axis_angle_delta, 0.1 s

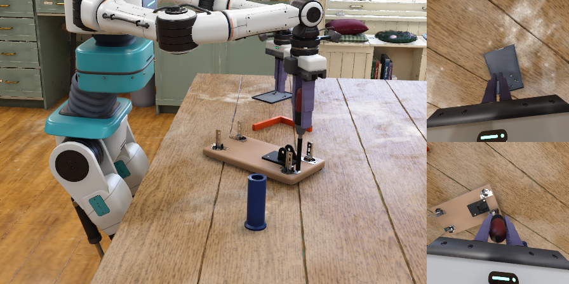R 574 -307 162, 3 1 -100, 42 -91 0, 33. L 533 398 40, -1 0 -100, -66 75 0, 7. Base. Camera 485 -1640 619, -9 93 -36, 100 10 1

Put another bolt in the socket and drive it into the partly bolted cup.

right position: 0.1 0.0 -0.5; rotation: 0.69 -0.72 0.01 0.2; gripper: 0.0
left position: 0.0 0.0 0.0; gripper: 0.9
base: 0.0 0.0 0.0
